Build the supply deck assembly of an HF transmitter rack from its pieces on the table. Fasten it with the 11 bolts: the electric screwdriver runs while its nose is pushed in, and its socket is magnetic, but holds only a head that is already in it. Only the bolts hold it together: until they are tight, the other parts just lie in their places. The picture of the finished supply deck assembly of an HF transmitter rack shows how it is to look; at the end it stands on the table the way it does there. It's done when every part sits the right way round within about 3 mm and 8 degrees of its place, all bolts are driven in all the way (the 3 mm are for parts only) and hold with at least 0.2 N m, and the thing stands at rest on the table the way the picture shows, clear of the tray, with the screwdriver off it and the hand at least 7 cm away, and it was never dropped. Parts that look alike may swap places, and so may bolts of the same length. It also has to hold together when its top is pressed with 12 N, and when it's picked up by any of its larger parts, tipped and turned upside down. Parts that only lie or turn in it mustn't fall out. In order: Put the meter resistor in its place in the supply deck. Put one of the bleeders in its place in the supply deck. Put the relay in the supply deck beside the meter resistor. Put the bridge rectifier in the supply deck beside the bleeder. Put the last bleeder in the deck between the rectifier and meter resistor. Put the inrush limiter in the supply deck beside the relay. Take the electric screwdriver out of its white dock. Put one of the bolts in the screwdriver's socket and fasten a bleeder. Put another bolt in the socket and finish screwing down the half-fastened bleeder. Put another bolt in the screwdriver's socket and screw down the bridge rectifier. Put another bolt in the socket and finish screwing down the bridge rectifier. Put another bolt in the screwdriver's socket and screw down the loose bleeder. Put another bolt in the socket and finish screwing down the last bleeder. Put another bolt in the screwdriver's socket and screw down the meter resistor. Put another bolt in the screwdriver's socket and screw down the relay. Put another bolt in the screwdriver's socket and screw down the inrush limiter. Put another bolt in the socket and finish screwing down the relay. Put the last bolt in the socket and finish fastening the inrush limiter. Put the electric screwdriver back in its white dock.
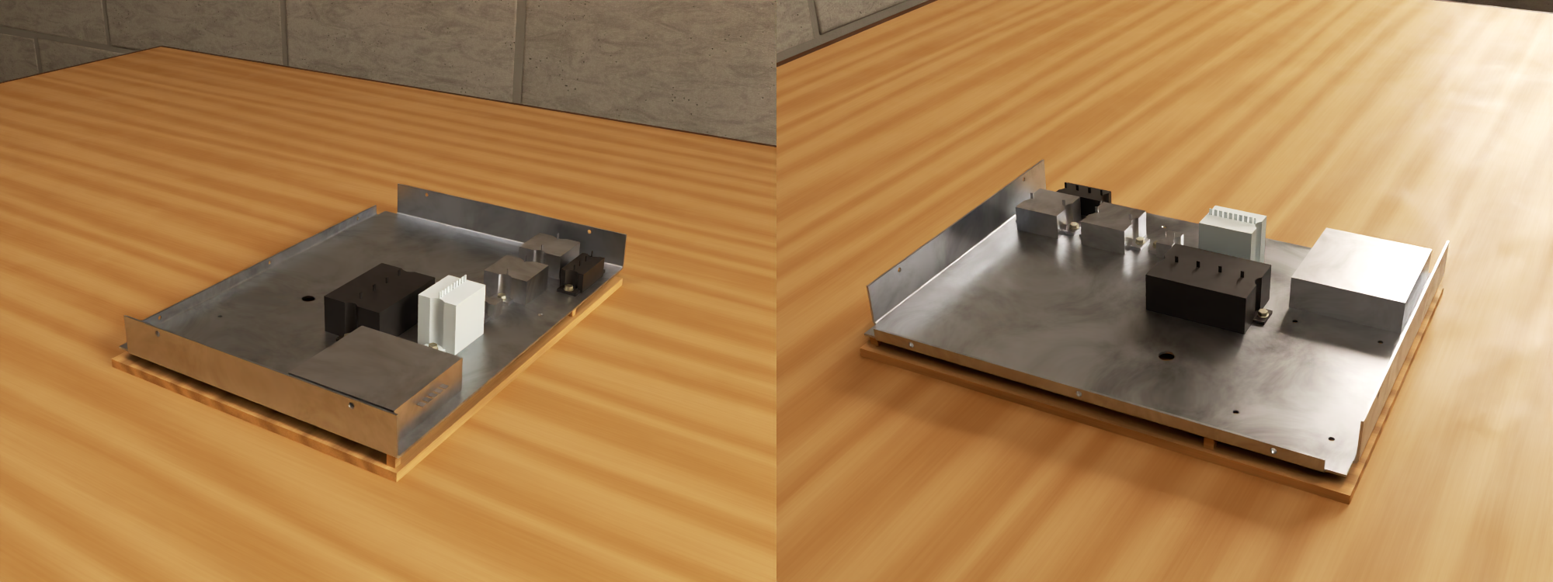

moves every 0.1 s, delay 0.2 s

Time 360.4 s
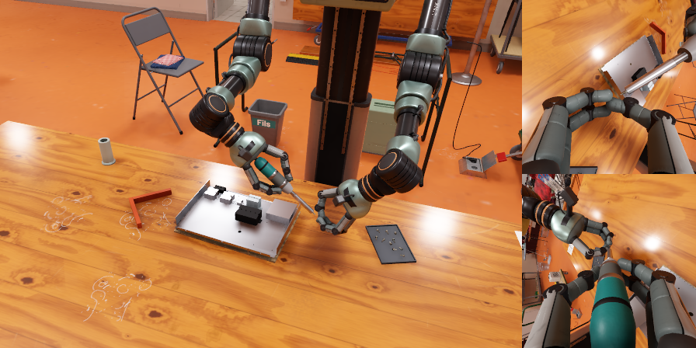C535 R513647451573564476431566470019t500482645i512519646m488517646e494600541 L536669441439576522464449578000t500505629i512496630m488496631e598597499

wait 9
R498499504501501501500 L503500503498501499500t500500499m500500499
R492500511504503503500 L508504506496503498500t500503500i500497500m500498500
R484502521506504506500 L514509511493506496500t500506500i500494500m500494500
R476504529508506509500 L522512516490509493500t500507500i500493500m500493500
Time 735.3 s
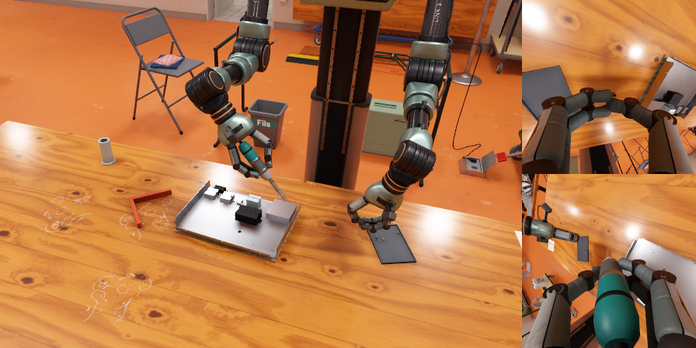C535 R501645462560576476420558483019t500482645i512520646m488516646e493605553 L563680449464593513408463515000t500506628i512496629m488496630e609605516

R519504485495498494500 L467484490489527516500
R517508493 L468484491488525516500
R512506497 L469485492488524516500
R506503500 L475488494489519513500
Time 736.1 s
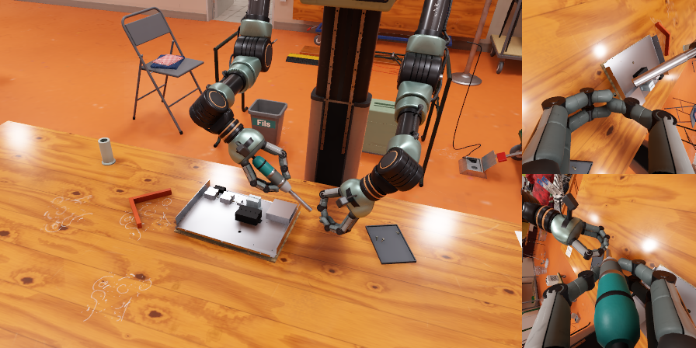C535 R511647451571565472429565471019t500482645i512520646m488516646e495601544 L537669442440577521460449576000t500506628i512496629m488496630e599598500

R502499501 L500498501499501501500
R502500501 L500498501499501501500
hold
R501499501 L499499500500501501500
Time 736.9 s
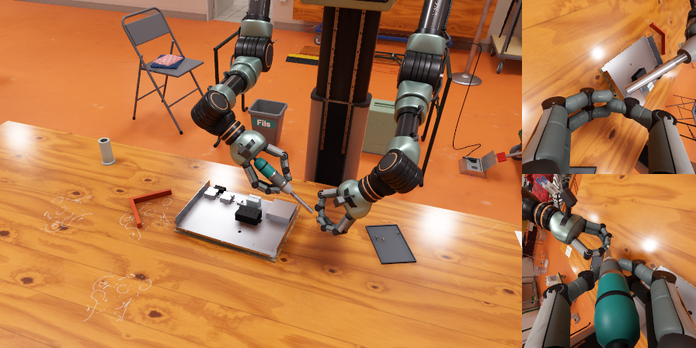C535 R512647451571565472429565472019t500482645i512520646m488516646e495601543 L536669441439576522464449578000t500506628i512496629m488496630e598597499

hold
hold
hold
R500498501
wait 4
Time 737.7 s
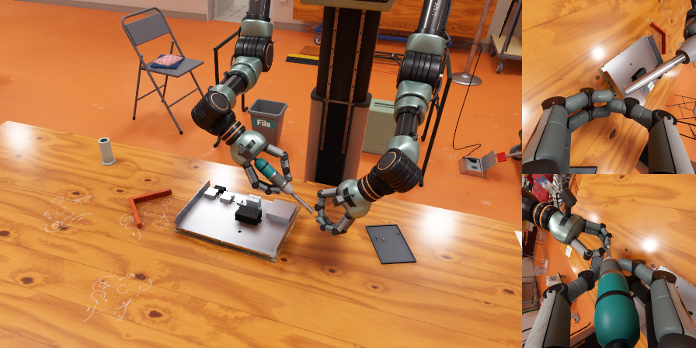C535 R512647451571565472429565472019t500482645i512520646m488516646e495601543 L536669441439577521464449578000t500506628i512496629m488496630e598597499

hold
hold
hold
hold
hold
hold
hold
hold
hold
hold
hold
hold
hold
hold
hold
Rt500524489
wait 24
R501498500
R503498497
R504499495
R504500496
R503500498
R503500499
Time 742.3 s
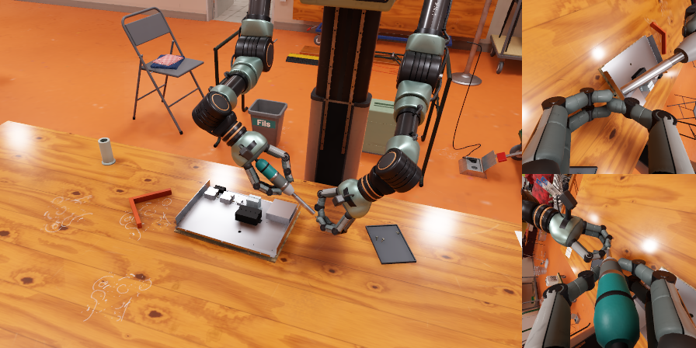C535 R513648449571565472429565472019t500482645i512520646m488516646e496600542 L536669441439577521464449578000t500506628i512496629m488496630e598597499

R503500501499500500500
R502500501498498501500
R501499501494495502500
R500499501490492504500
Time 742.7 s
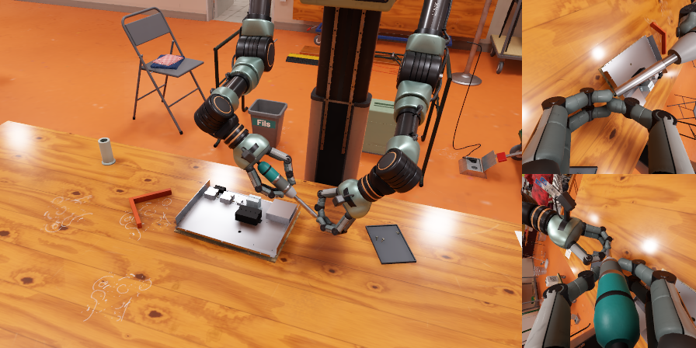C535 R514648449571565472429565471019t500482645i512520646m488516646e496600541 L536669441439577521464449578000t500506628i512496629m488496630e598597499

R500500501486488505500
R500499500482484506500
R499499500479482507500
R500498501479482507500
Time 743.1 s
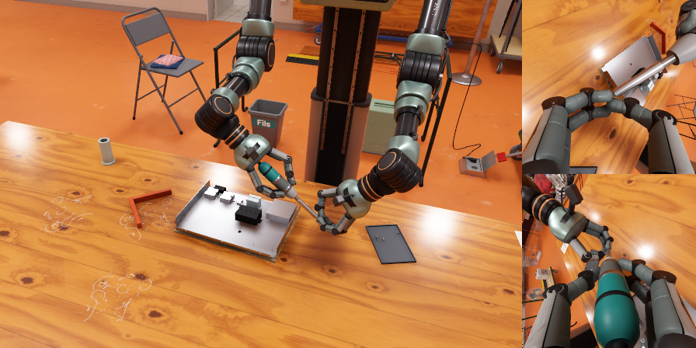C535 R515649448571564472432554451019t500482645i512520646m488516646e496600541 L536669441439577521464449578000t500506628i512496630m488496630e598597499

R500499502479482507500
R500500502479482507500
R499500502479482507500
R498499500479482507500
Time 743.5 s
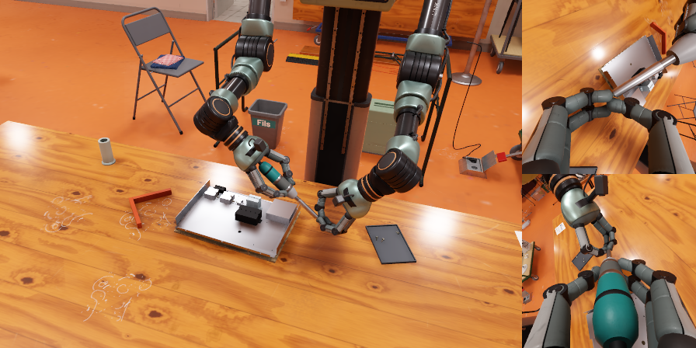C535 R514649448572563471445528421019t500482645i512520646m488516646e496600541 L536669441439577521464449578000t500506628i512496629m488496630e598597499

R499499499479482507500
R499499499479483507500
R500499500480483507500 Lm500502499
R501498500480483507500
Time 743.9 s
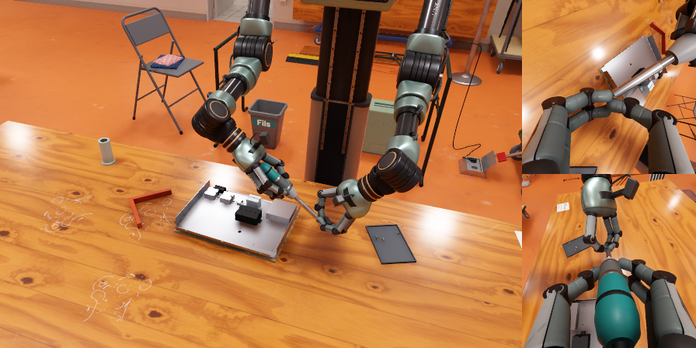C535 R514649448574561471467496406019t500482645i512520646m488516646e494599540 L536669441439577521464449578000t500506628i512496630m488496630e598597499

R501498500479482508500
R501499500479482508500
R501499500480483507500
R501499500481484506500
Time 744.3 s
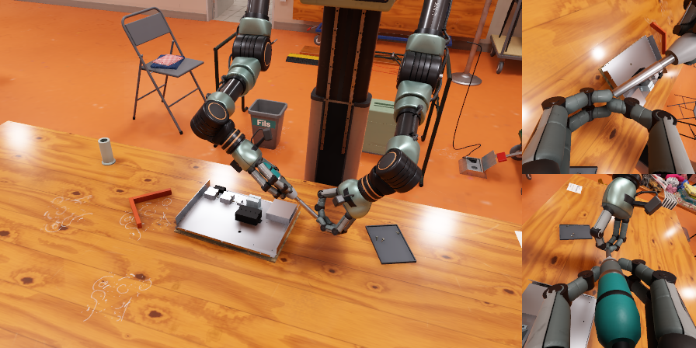C535 R514649447574561472491468406019t500482645i512520646m488516646e494599539 L536669441439577521464449578000t500506628i512496630m488496630e598597499

R501499500485487505500
R501499501489491503500
R501498501493495502500
hold
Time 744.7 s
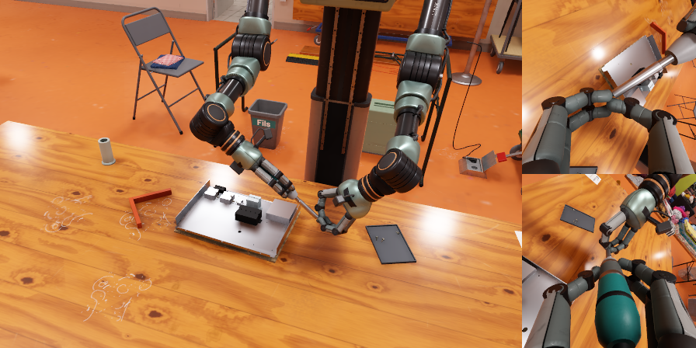C535 R514649447575561473515445418019t500482645i512520646m488516646e494598538 L536669441439577521464449578000t500505628i512496630m488496630e598597499

hold
R501499501
hold
hold
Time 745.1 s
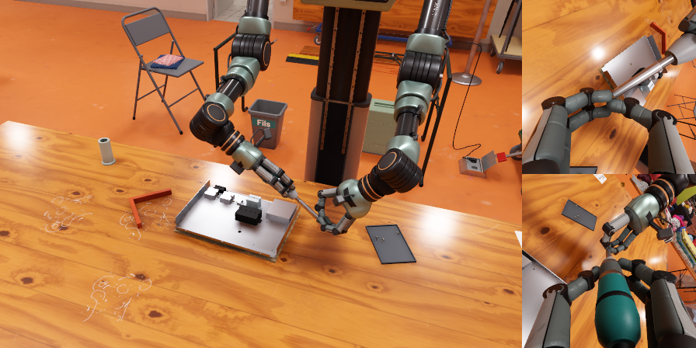C535 R514649447575561473520440422019t500482645i512520646m488516646e494598538 L536669441439577521464449578000t500505628i512496630m488496630e598597499

hold
hold
Lm500501500
Lt500499500i500501500
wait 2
Lt500500499
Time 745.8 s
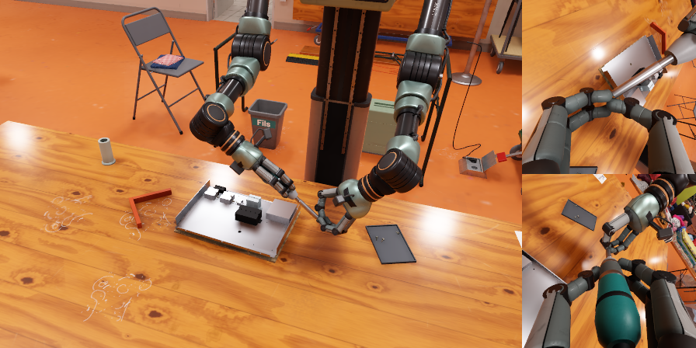C535 R514649447575561473520441422019t500482645i512520646m488516646e494598538 L536669441439576521464449578000t500505628i512496630m488496630e598597499

Lt500501500m500500499
R501498501503503499500
R500498502517514494500
R500497504530526489500
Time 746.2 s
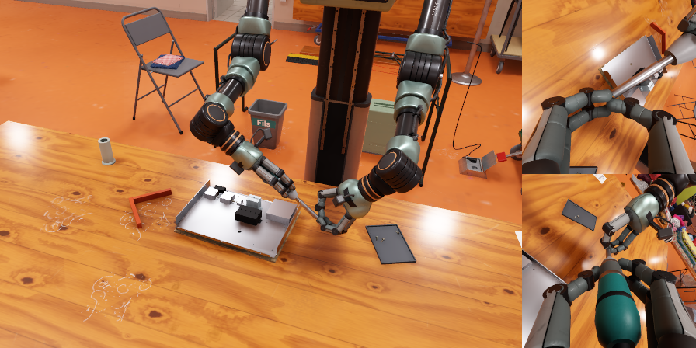C535 R514649447575561473520441422019t500482645i512520646m488516646e494598538 L536669441439576521464449578000t500506628i512496630m488496630e598597499

R499497505536532487500
R499496505537533487500
R498495504537532487500
R498494504537532487500
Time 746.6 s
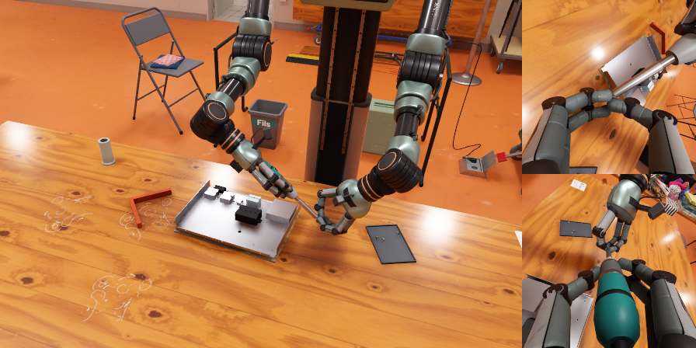C535 R514649448574561472480480404019t500482645i512520646m488516646e494600540 L536669441439576521464449578000t500506629i512496630m488496630e598597499

R497494504537533487500
R497494504537533487500
R499496507537533487500 L501499501
R501498509534529488500
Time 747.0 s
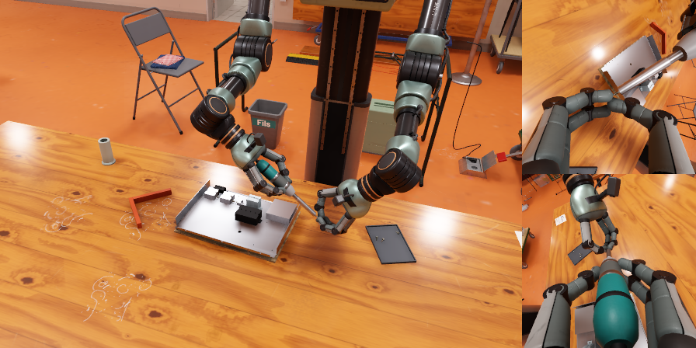C535 R512647449572563471440535428019t500482645i512520646m488516646e495601542 L536669441439576522464449578000t500506629i512496630m488496630e598597499

R501499506520517493500
R500498502507506498500
hold
R501498501500500500500
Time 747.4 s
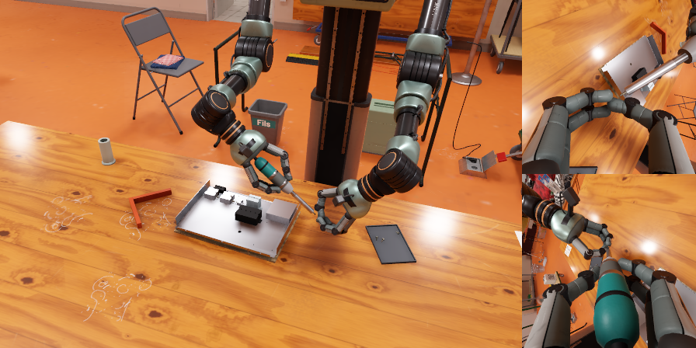C535 R512647451571565471429565471019t500482645i512520646m488516646e495601544 L536669441439577521464449578000t500506629i512496630m488496630e598597499

hold
hold
hold
hold
R500499501
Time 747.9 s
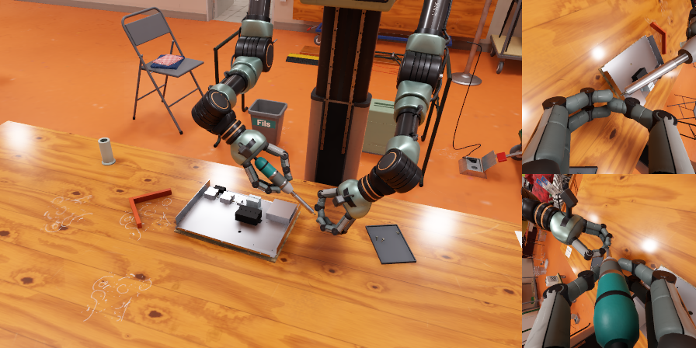C535 R512647451571565472429565472019t500482645i512520646m488516646e496601544 L536669441439577521464449578000t500506629i512496630m488496630e598597499

hold
hold
hold
hold
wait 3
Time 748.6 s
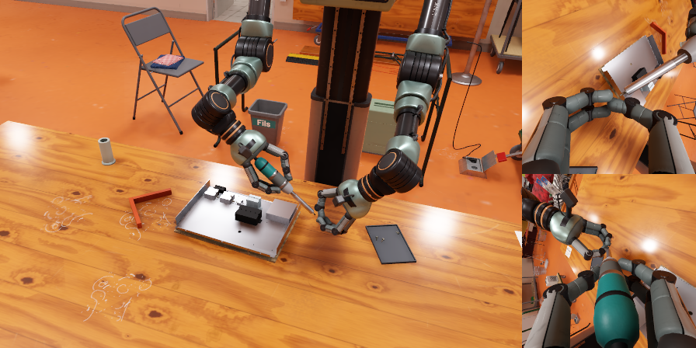C535 R512647451571565472429565471019t500482645i512520646m488516646e496601544 L536669441439577521464449578000t500506629i512496630m488496630e598597499

hold
hold
hold
hold
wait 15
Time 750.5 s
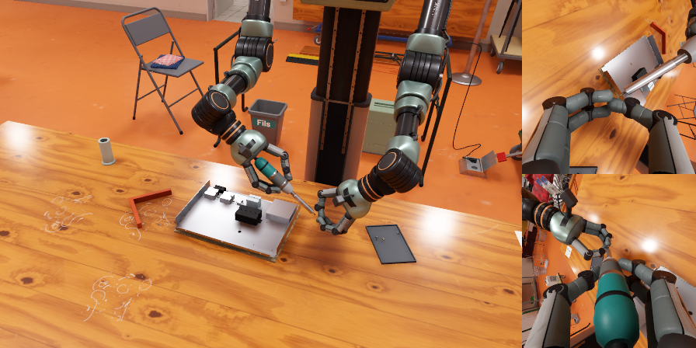C535 R512647451571565472429565471019t500482645i512520646m488516646e496601544 L536669441439577521464449578000t500506629i512496630m488496630e598597499

hold
hold
hold
hold
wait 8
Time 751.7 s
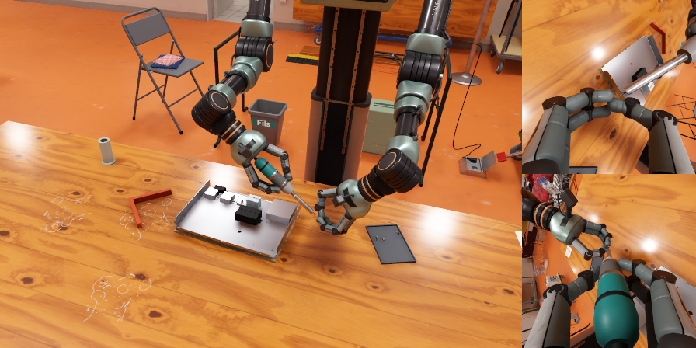C535 R512647451571565472429565471019t500482645i512520646m488516646e496601544 L536669441439577521464449578000t500506629i512496630m488496630e598597499

hold
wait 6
B495503500
B483511500
B470519500
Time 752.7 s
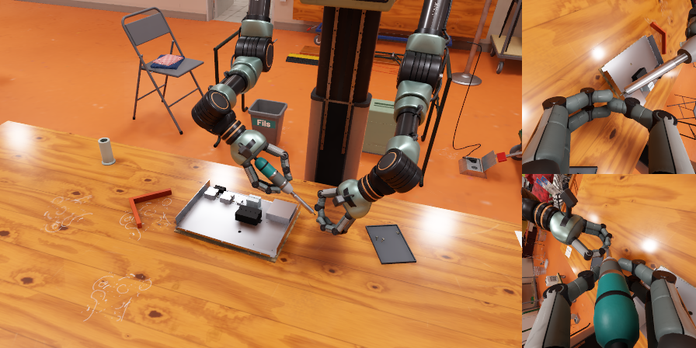C535 R513647451571565472429565472019t500482645i512520646m488516646e496601544 L536669441439577522464449578000t500506629i512496630m488496630e599597500

B464523500
B468521500
B478514500
hold
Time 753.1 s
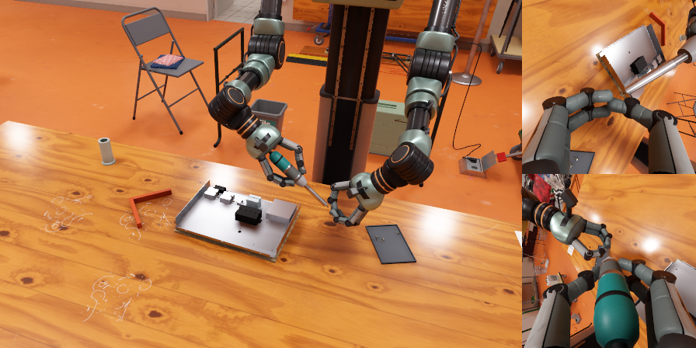C535 R524647461571565472429565471019t500482645i512520646m488516646e505602552 L548669451439577521464449578000t500506629i512496630m488496630e608597508

hold
hold
hold
hold
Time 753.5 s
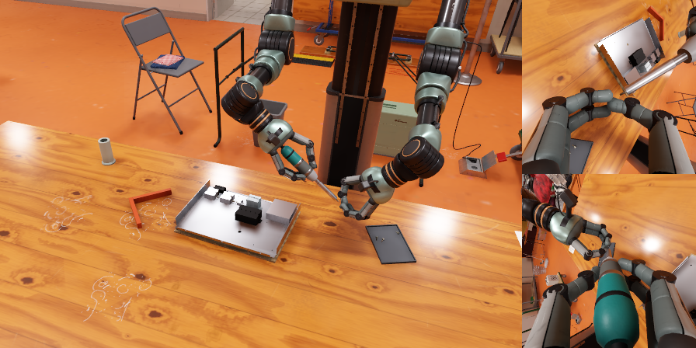C535 R527647463571565472429565472019t500482645i512520646m488516646e510601555 L551669453439576521464449578000t500506629i512496630m488496630e613596511

hold
hold
hold
hold
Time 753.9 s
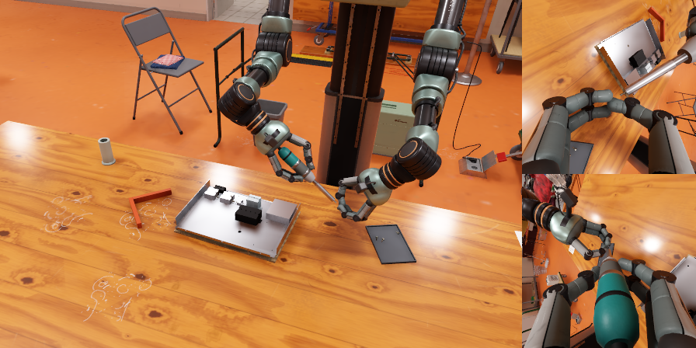C535 R528647464571565471429564471019t500482645i512520646m488516646e510602556 L551668453439576521464450578000t500506629i512496630m488496630e613597511

hold
hold
R502497503
hold
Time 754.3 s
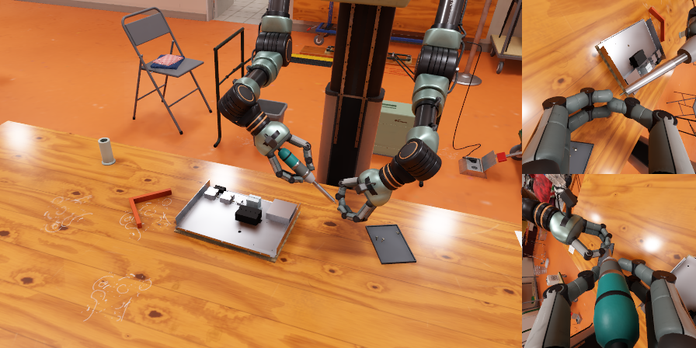C535 R526647462571565472429565472019t500482645i512520646m488516646e510601555 L550669452439577522464449578000t500506629i512496630m488496630e613597511

hold
R500499501
hold
hold
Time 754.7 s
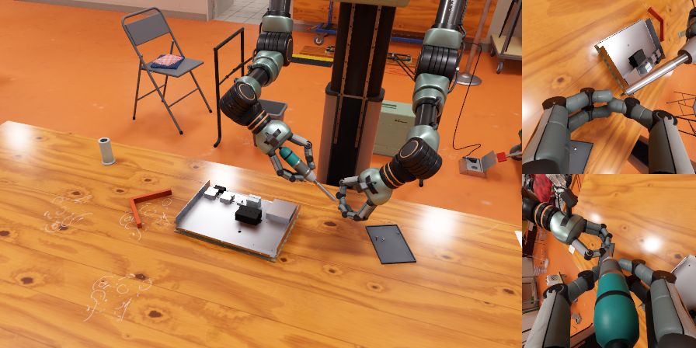C535 R527647463571565472429565471019t500482645i512520646m488516646e510601556 L551669453439577521464449578000t500506629i512496630m488496630e613597511

hold
hold
hold
hold
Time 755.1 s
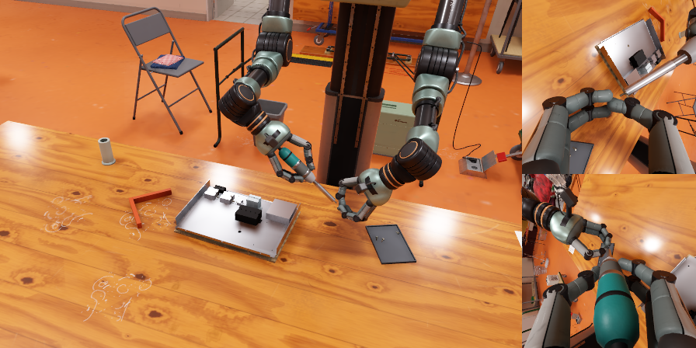C535 R527647463571565472429565471019t500482645i512520646m488516646e510601555 L551669453439577521464449578000t500506629i512496630m488496630e613597511

hold
hold
hold
hold
hold
